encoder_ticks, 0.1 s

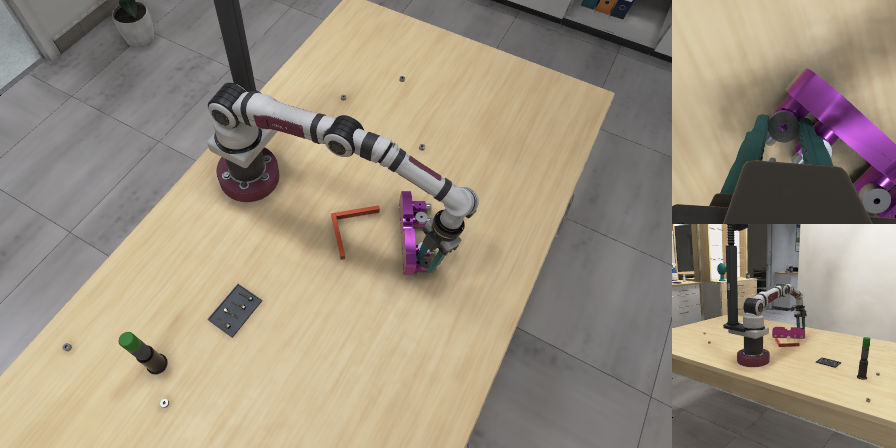R joints -4 75 34 -37 92 94, 551 -6 42, -8 -17 -98, -91 42 0, 31. Camera 629 -577 1158, -25 43 -87, 86 51 0
2008,2896,2435,1625,3094,3116,31

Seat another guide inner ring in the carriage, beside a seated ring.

2009,2900,2432,1626,3092,3116,0
